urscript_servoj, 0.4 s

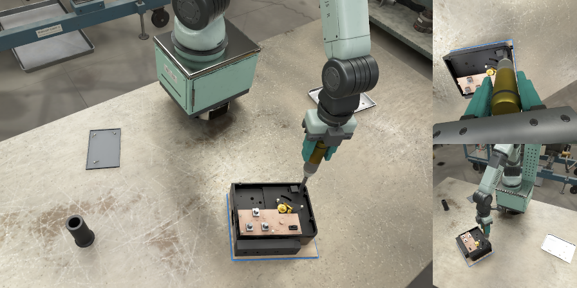R joints -22 32 -25 111 21 38 16, 466 -10 234, 8 0 -100, 52 85 4, 40. Camera 662 -489 829, -46 40 -80, 57 82 8
servoj([-0.3883, 0.5523, -0.4401, 1.9305, 0.3721, 0.6557, 0.2743])
rq_move(147)

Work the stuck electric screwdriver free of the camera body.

servoj([-0.3701, 0.5476, -0.4260, 1.9244, 0.3860, 0.6765, 0.2597])
